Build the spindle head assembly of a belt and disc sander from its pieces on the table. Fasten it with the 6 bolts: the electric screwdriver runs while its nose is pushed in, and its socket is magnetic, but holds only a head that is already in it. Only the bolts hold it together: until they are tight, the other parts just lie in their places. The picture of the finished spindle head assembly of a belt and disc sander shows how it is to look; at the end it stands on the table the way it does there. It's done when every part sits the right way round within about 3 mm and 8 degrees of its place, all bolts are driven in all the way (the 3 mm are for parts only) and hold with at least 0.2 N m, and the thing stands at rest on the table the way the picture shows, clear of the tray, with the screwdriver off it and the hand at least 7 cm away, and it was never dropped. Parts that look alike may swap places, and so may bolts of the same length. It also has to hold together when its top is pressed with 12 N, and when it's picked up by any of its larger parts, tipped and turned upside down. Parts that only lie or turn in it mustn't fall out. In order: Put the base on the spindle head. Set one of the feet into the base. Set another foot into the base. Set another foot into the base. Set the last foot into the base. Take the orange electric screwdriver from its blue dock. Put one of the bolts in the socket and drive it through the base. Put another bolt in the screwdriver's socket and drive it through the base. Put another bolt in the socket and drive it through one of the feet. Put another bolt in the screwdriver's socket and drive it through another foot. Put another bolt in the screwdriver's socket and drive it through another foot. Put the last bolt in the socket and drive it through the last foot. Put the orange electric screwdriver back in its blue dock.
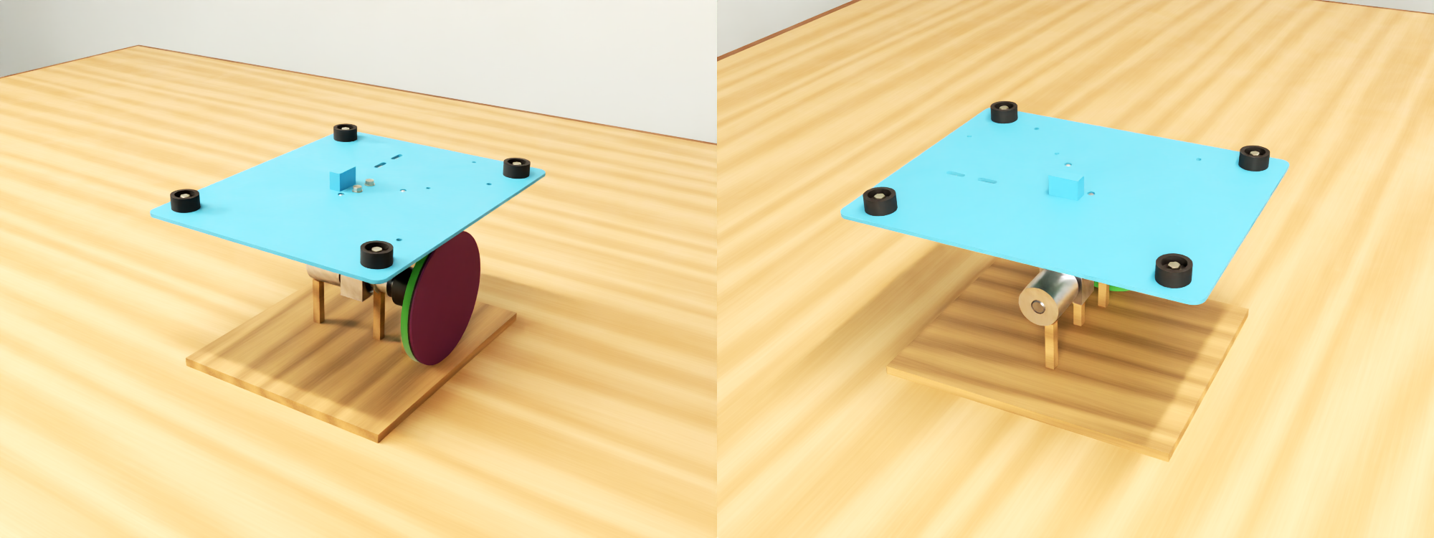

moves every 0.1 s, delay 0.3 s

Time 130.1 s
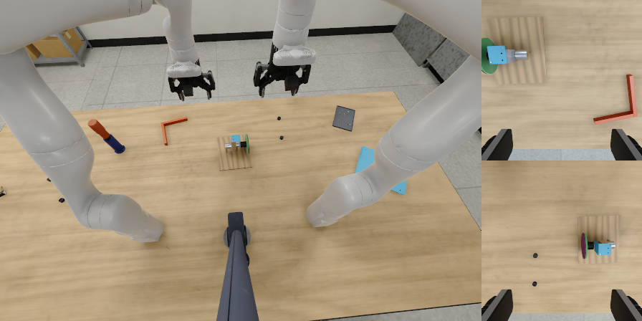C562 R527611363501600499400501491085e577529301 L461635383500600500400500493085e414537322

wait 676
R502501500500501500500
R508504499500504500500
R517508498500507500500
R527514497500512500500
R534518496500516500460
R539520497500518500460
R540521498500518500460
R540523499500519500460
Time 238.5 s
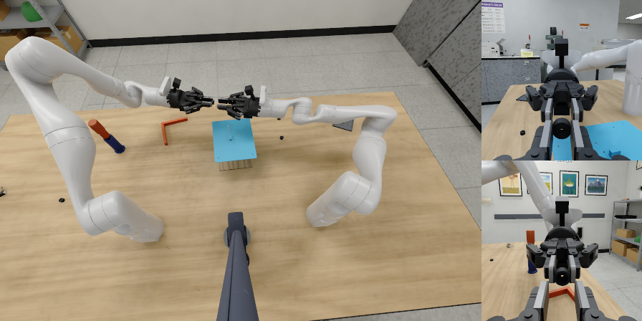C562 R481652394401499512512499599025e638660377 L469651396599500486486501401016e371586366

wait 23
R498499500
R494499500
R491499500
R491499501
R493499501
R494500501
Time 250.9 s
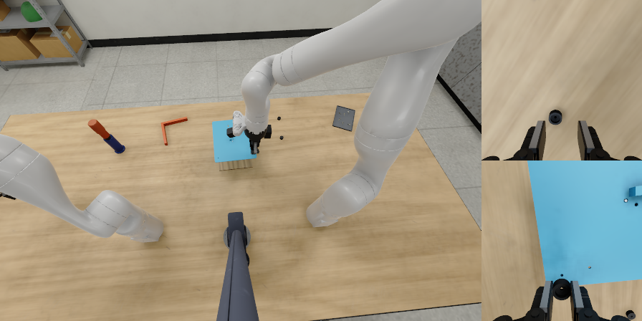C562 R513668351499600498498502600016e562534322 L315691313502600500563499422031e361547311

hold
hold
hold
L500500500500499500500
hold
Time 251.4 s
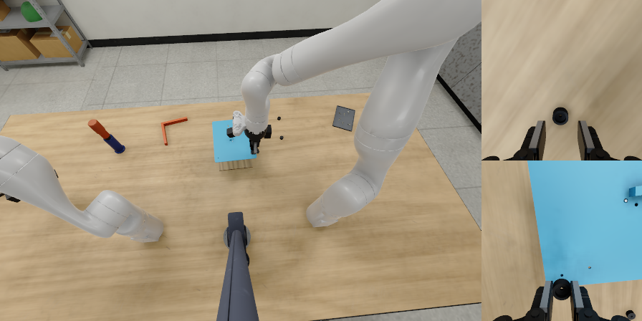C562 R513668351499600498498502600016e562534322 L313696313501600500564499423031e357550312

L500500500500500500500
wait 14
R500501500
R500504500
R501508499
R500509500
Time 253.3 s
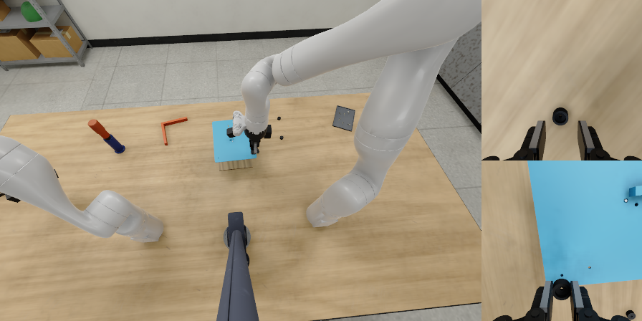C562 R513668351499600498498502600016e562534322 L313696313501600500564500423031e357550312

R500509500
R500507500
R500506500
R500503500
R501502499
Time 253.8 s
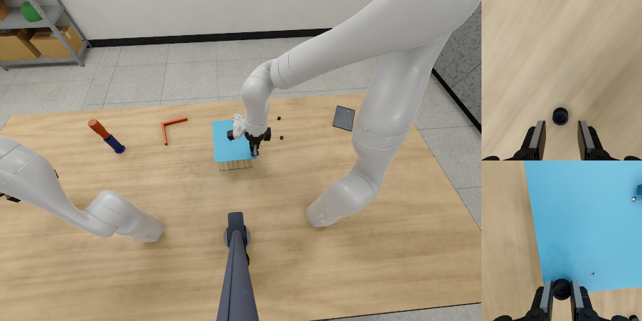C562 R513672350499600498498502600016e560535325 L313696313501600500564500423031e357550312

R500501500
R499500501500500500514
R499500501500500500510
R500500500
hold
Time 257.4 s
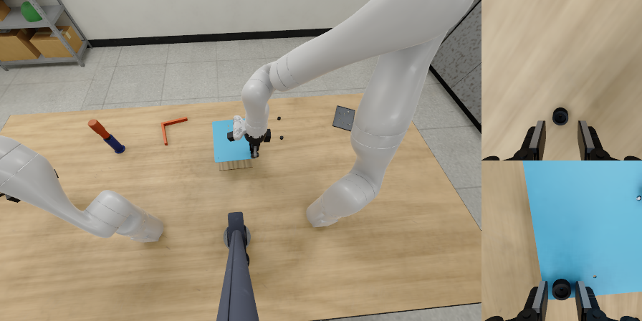C562 R513674350499600498498502600027e559535326 L313696313501600500564500423031e357550312

L499510501
L499508500
L500506499
L500504500
hold
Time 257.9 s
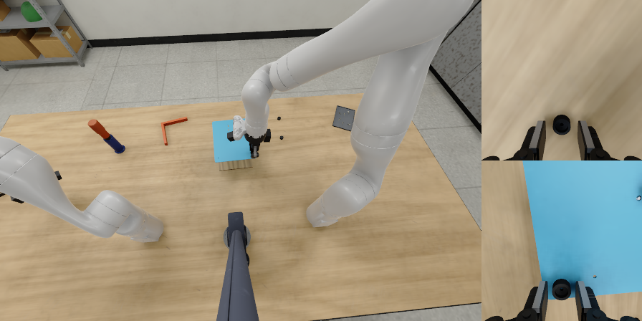C562 R513674350499600498498502600027e559535326 L313700313501600500564499423031e354553313

hold
L500500500500500500479
hold
hold
hold
hold
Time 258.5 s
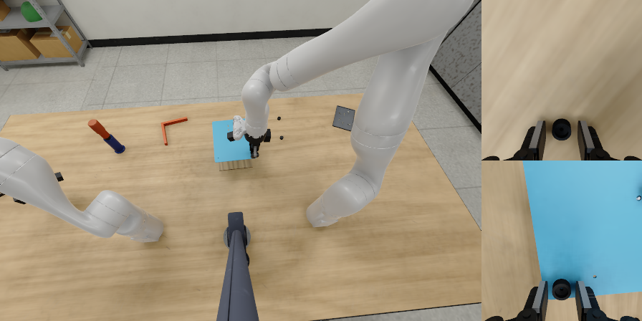C562 R513674350499600498498502600027e559535326 L313702313501600500564499423031e352554313

hold
hold
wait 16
R500494500 L501494500
R501487500500500500504 L501485501
R508487508 L508474506
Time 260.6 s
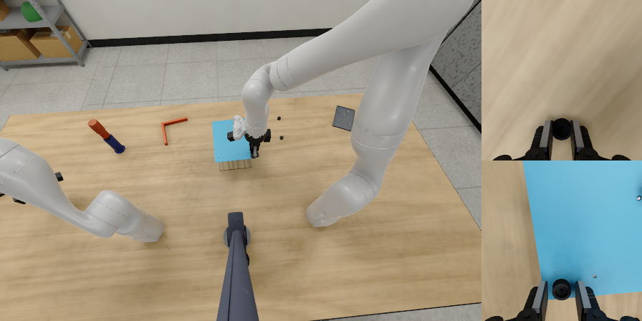C562 R513674350499600498498502600027e559535326 L313702313501600500564499423017e352554313

R517494518500499500500 L519468511
R526502529 L532468516
R530508534500499500500 L539473519
R535515536499498500500 L544479520
R535519535 L545482522
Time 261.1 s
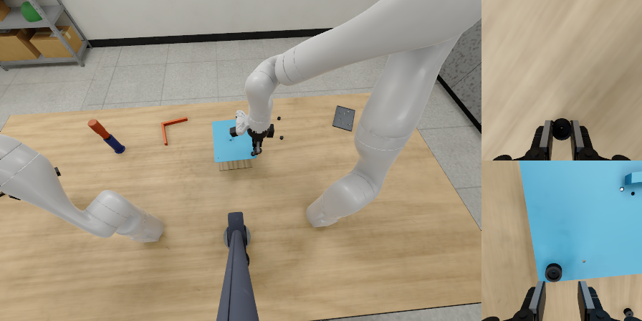C562 R517670354499600499498501600031e563534323 L317693315501600500564500423017e361547312

R535522533500499500500 L548485523
R533522531501498500500 L550487524
R532523531 L550487524e539489495
R531523532501499500500 L548488524
R528526530500499500500 L548490524
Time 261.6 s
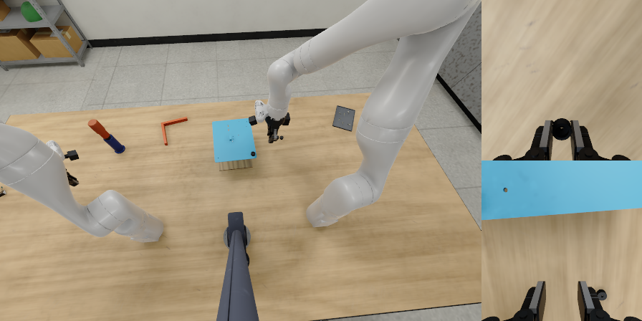C562 R534677372499600498495502600031e568537334 L340681326500600500564500423017e384537311

R524528527 L550494525
R515526517500499499500 L550494524
R507520508 L549492523
R501511501 L548491522
R500504500501500500500 L547491521
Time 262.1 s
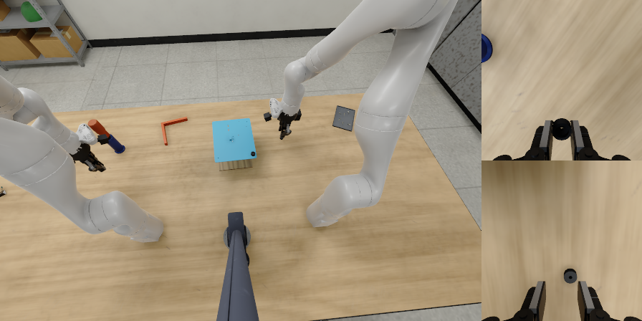C562 R550691387498600497492502600031e574546351 L366676339500600500564500423017e402533307

L546492523
L547493525
L548493524
L548491523
L549491523
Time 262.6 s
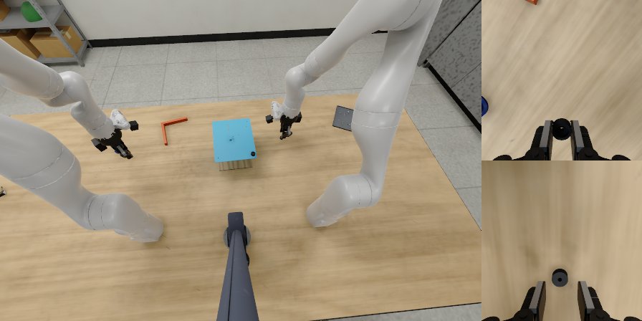C562 R552696390499600498492502600031e573549356 L391672350500600500564500423017e410531302

L550492523
L550495525
L549497526e520506519
L549498525
L549498523
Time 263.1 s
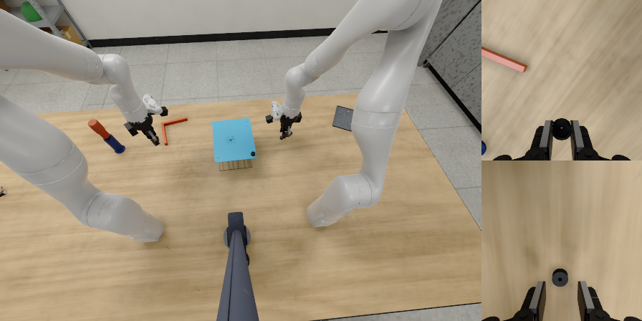C562 R552696390499600498492501600031e573549356 L417667362500600500564500423017e417532306

L550498521
L550497522
L550497523
L550498524
L548501523
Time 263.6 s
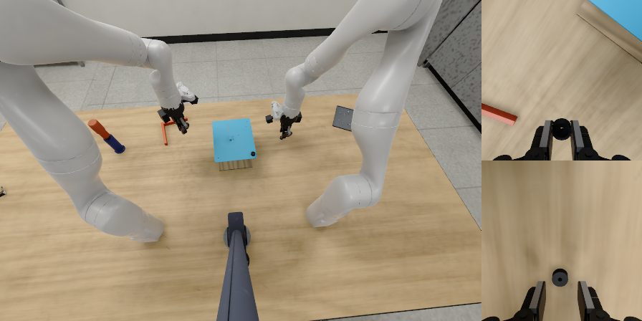C562 R552696390499600498492501600031e573549356 L444666375500600500564500423017e427536316

L542505522
L528510516
L515512509
L505509504
L501504501
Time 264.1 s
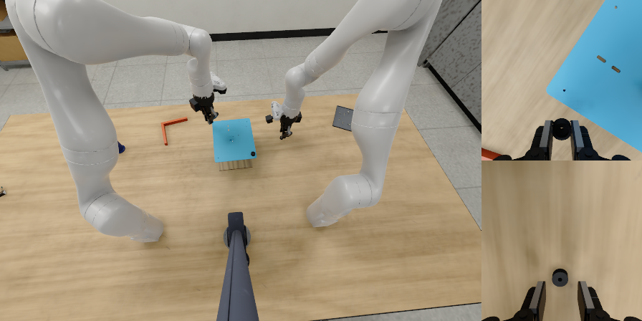C562 R552696390499600498492502600031e573549356 L469666387500600500564500423017e440543327

hold
hold
hold
hold
L500500500
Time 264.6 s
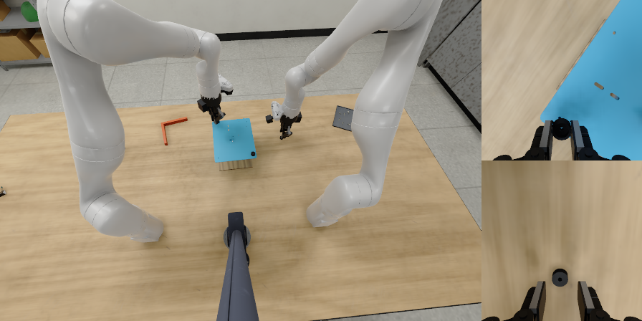C562 R552696390499600498492501600031e573549356 L473669389501600500564500423017e443546330

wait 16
L499502500
L498505500
L498508500
L499509500
L499508499
L499507499
L500505500
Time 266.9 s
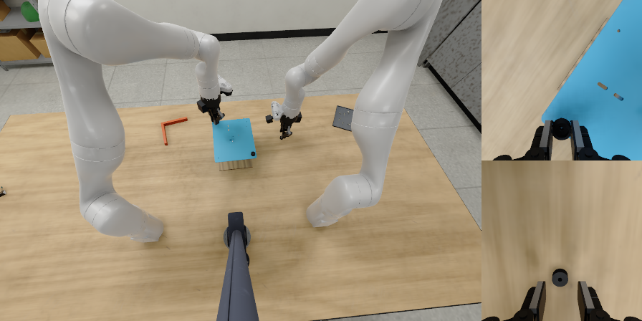C562 R552696390499600498492501600031e573549356 L472671389501600500564500423017e443546331

L500503500
L500502500
hold
L500500500500500500515
L500500500500500500509
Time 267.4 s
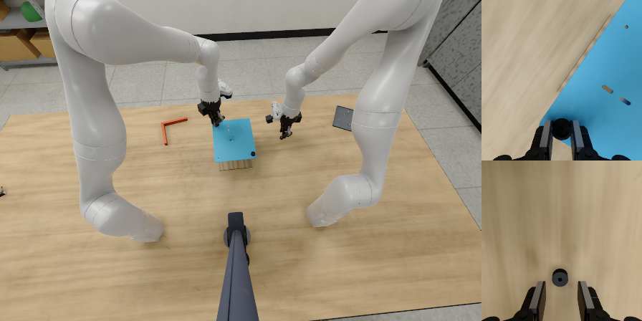C562 R552696390499600498492501600031e573549356 L472674389501600500564500423017e444547332

hold
hold
hold
hold
hold
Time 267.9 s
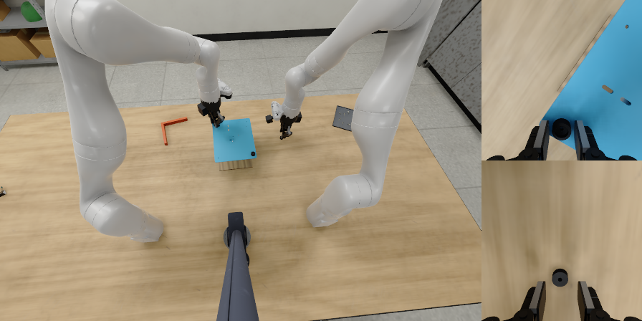C562 R552696390499600498492501600031e573549356 L472675389501600500564499423026e444547332

hold
hold
Le490500506
hold
hold
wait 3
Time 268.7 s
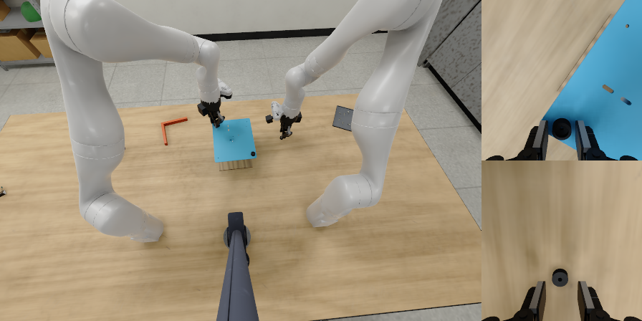C562 R552696390499600498492501600031e573549356 L472675389500600500564500423026e442547333

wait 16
R500501500
R500506499
R500512498
R500512498
R500508500
R500505500
R500503500
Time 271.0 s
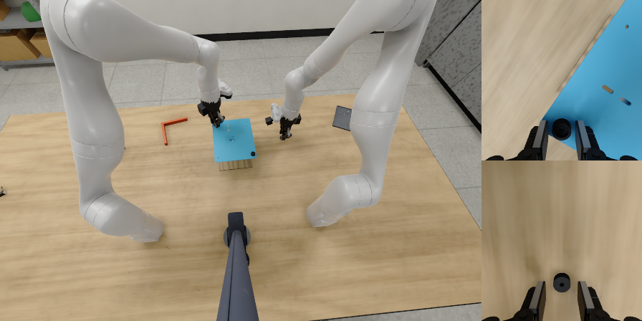C562 R552699389499600498492502600031e572550357 L472675389501600500564500423026e442547333

R500502500
R500501500500500500480
hold
hold
hold
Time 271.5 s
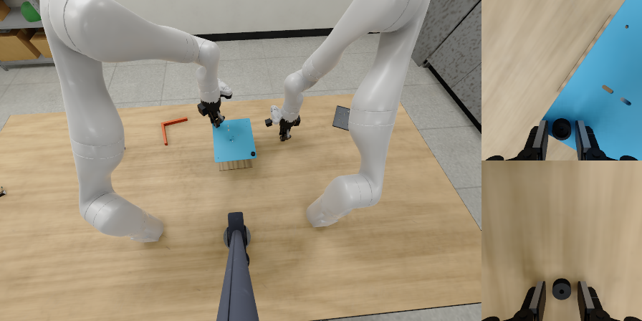C562 R552702389499600498492502600031e571552359 L472675389501600500564500423026e442547333

hold
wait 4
Re506501501
hold
hold
hold
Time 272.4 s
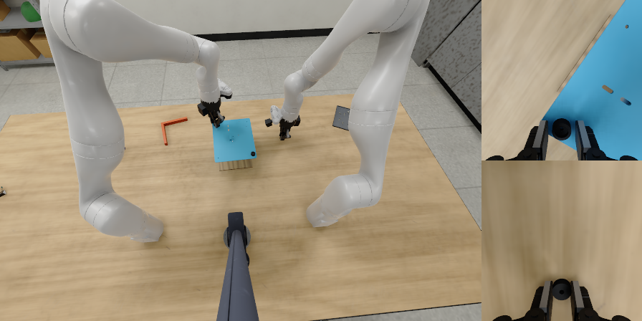C562 R552702389499600498492502600017e571552359 L472675389501600500564500423026e442547333

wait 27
R500499500
R500492500500500501500 L500493500
R498483500500500502500 L500483500
R495475502499500507500 L501468503501501499500
R492471503498500513500 L500459505502501498503
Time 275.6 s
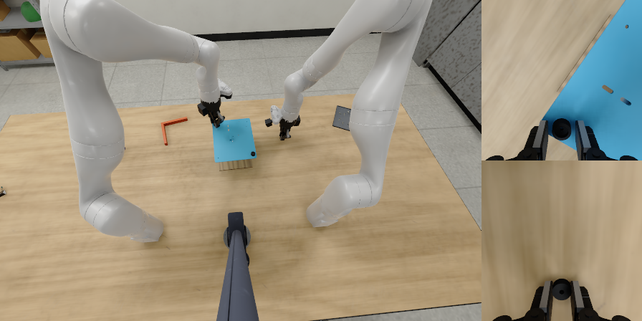C562 R552701389499600498491502600017e573552360 L472674389501600500564499423026e442547333

R490471505498500518500 L501454512505503494503
R488475505498500520500 L501457518508505490503
R488479505498500520500 L502467524509506487495
R488480505498500521500 L504478525510507486500
R488481505497500521500 L504489525510507485500
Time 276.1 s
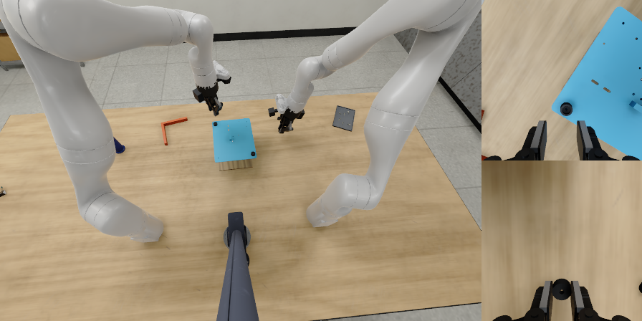C562 R548688390480598497491501600017e589547352 L472656392507600505561500421029e436542326

R488482506498500521500 L505495524510507484500e470499504
R488482506498500521500 L504498523509507484500e463502512
R489482505498500521500 L505499521509507484500e457506516
R489483504498500520500 L506500518509507484500e453509519
R489485504498500520500 L507502514508507484500e449514522
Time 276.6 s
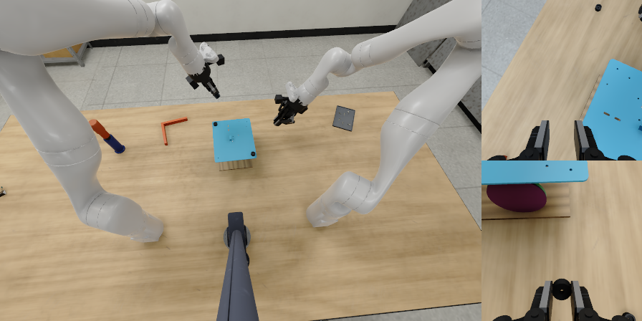C562 R541678393447585495491500600017e616554351 L475647405533592520551500414024e422538323

R489485503498500519500 L508501511507507484500
R489485504498500519500 L508501507507506484500
R488484504498500519500 L510502504506506483500e443529526
R488483503498500520500 L511503501506507482500
R487482504498500520500 L512503498506508482500
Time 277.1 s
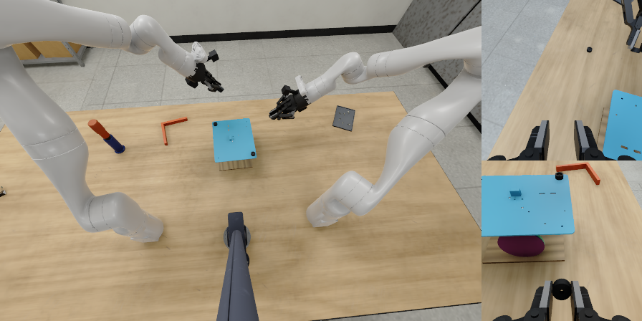C562 R536669395422562493490500600017e639571352 L479647413559576526539501408024e399543333

R487483505498500520500 L513503494506507482500
R486483504498500520500 L515503490505507481500
R486482503498501520500 L515504487505507481500
R485482504498501520500 L516504484505507481500
R484484503499500518500 L517504481504507481500
